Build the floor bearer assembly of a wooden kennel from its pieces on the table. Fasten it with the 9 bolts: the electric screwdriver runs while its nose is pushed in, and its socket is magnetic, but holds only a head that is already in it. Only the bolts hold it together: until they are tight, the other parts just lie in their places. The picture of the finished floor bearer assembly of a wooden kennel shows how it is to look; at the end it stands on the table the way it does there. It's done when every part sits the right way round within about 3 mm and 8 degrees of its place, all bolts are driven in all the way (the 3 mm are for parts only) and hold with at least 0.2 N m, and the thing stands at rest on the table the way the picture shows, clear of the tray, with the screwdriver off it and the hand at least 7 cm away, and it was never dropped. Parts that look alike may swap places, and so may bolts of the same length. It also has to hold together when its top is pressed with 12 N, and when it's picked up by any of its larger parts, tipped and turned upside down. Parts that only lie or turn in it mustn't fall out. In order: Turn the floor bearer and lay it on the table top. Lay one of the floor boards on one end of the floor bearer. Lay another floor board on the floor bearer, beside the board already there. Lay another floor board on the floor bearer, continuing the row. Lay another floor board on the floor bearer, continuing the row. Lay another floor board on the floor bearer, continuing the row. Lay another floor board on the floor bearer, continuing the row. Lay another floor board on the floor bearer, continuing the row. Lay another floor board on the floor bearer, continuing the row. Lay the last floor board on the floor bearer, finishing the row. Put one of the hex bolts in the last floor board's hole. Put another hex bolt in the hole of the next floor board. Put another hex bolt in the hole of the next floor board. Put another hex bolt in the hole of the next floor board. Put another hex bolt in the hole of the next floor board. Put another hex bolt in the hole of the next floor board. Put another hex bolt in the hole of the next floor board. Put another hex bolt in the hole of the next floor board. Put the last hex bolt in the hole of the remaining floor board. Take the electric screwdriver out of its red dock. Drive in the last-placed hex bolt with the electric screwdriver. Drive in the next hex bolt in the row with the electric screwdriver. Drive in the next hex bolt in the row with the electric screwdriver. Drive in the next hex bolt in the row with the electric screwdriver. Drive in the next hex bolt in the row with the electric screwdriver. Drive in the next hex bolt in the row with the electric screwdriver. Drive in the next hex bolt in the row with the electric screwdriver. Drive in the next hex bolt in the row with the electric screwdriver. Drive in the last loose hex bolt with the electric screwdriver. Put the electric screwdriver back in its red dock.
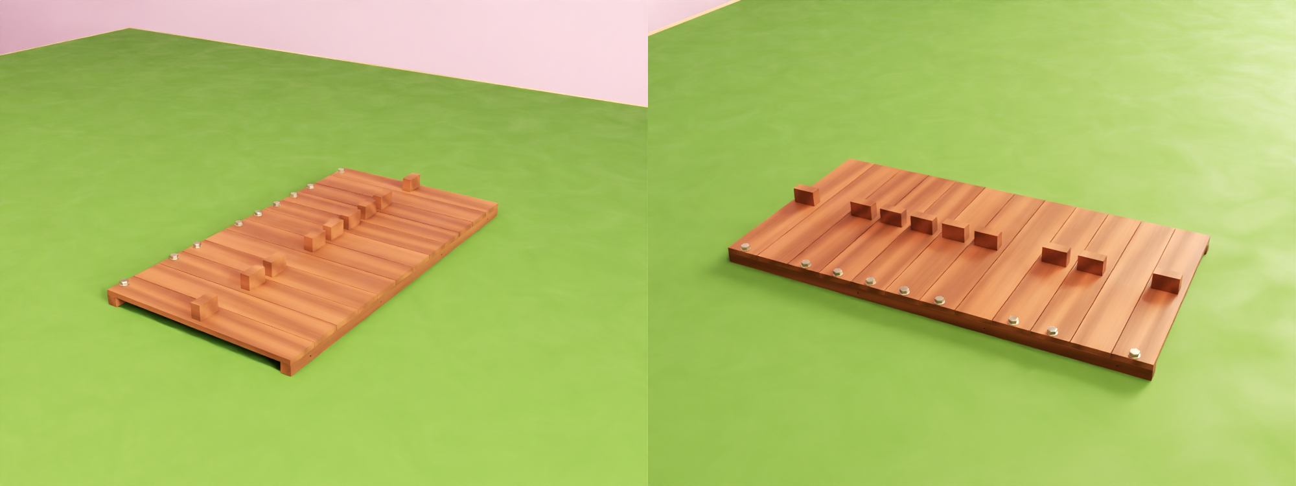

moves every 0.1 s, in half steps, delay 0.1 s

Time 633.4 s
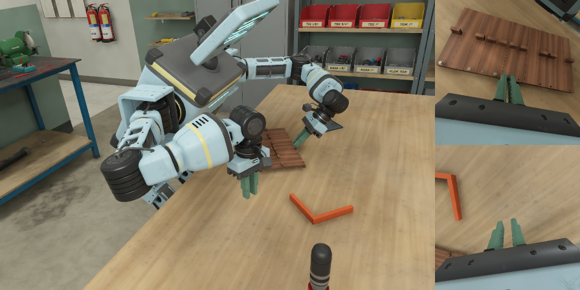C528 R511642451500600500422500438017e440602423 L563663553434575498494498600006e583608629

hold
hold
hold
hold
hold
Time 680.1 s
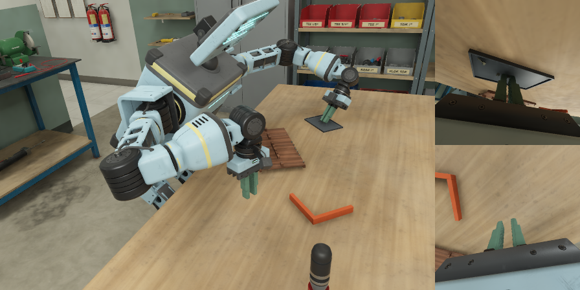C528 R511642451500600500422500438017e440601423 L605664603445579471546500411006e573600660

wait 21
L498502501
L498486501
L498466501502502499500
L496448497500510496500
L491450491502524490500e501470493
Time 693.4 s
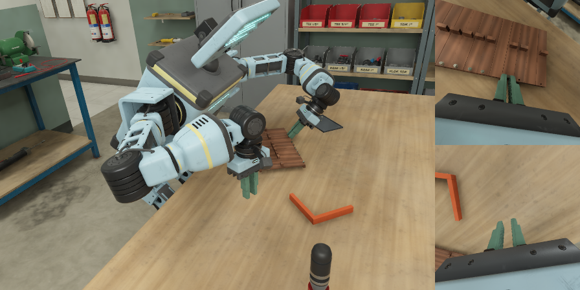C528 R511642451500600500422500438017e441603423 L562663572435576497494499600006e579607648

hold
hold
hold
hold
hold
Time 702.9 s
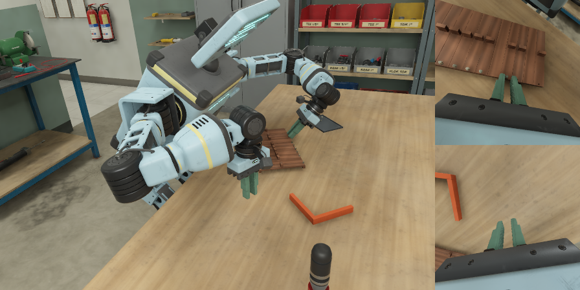C528 R511642451500600500422500438017e441603423 L562661572435576497494499600013e579607647

L518464518502464486500
L531474527506444477500
L538486535511428472500
L541488537516422469500
L540488536519422472500
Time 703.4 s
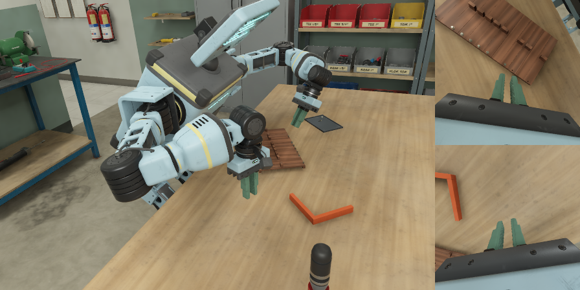C528 R511642451500600500422500438017e440602423 L569654579457587476449499586013e571602663

L540488536524420477500e465482542
Re502506499 L539490536528420479500
L538492535530420485500e491484509
Re502508499 L538494535532420488500
L539490532534420492500e514472479
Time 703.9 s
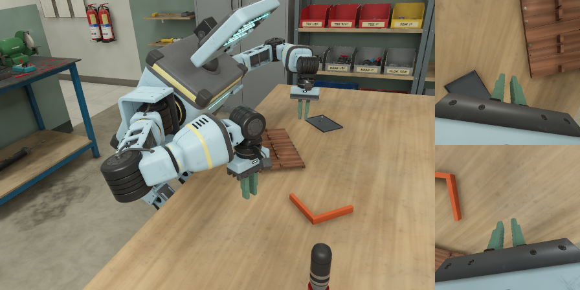C528 R511642451500600500422500438017e440603423 L579651588493598481404499529013e563599674

Re502506499 L535500534536420500500
L538496530535420502500e524474463
L534502532534420510500
L537494528531420513500
L535504529530420519500
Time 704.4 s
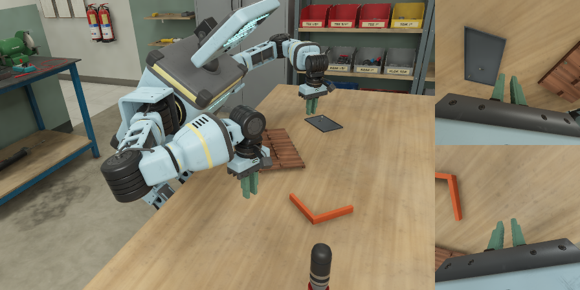C528 R511642451500600500422500438017e441603423 L589650597494599510410499456013e568593666

L539504527527420522500e519494463
Re502504499 L540506527523422524500
L542504526519422528500
L540502525515422530500
L540508527509422531500
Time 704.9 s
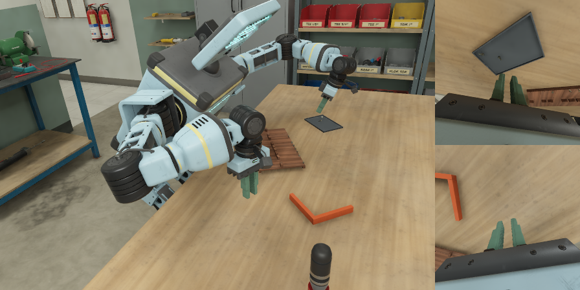C528 R511642451500600500422500438017e441603423 L600651604460591515464499407013e574592657

L541508524504426529500
L532520519501442524500
L521534514501462515500e505520493
Re500500500 L510536506499480507500
L505530502499494503500e502508495
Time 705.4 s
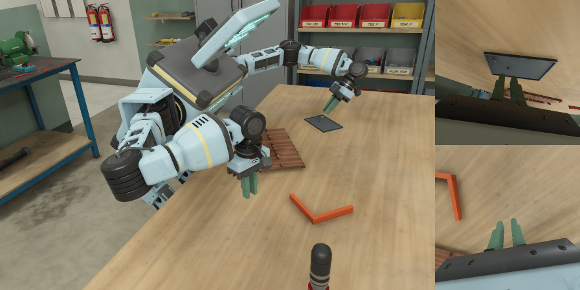C528 R511642451500600500422500438017e440602423 L608656609440579490517500401013e576599654

L501520502
hold
hold
hold
hold
hold
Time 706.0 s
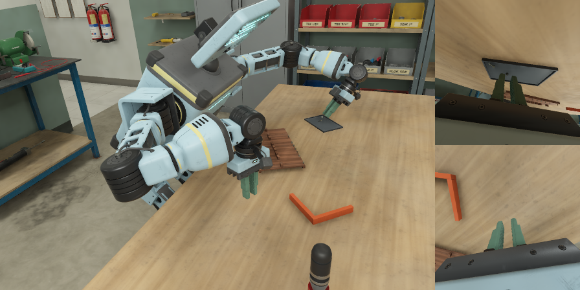C528 R511642451500600500422500438017e440602423 L608660609439579490517500401013e577600653

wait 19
L490504498
L476508497500498500500
L470510495
L475510495
L482512496500498500500
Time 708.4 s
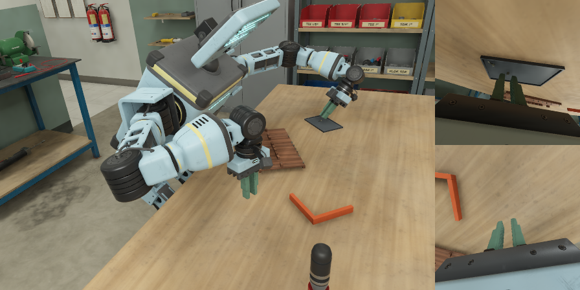C528 R511642451500600500422500438017e440602423 L604661609439579489518500402013e575601656

L493512499
L498512501
L500512500
L499508498
hold
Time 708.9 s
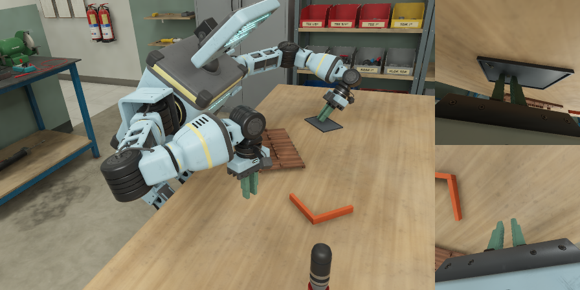C528 R511642451500600500422500438017e440602423 L602664608439579489519500402013e574602658

L500504500500500500487
hold
hold
hold
hold
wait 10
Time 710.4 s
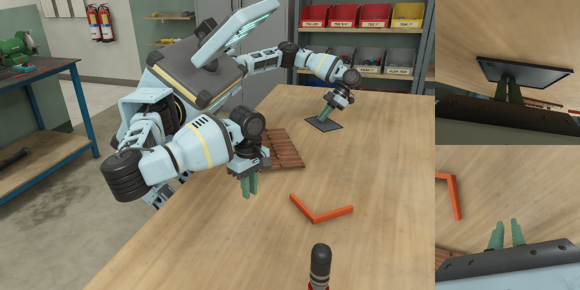C528 R511642451500600500422500438017e440602423 L602664608439579488519500402006e574602658

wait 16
L500496500
L500478500
L496458497501506497500
L492446493501516493500
L484454486501536484500
L472472481499560476500e499468494
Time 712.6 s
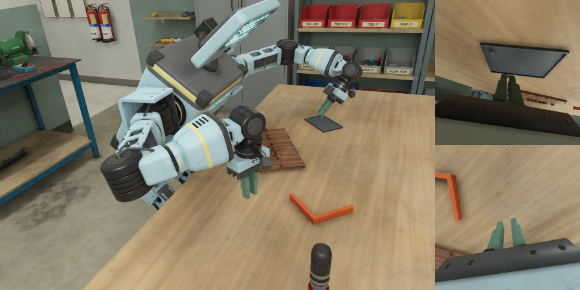C528 R511642451500600500422500438017e440602423 L601655607442581494511500401006e574599659

Re502506499 L465486475495576469500
L464492473492580466500e495478503
L463494476486580469500
L464488473481580472500
L462496474478580475500
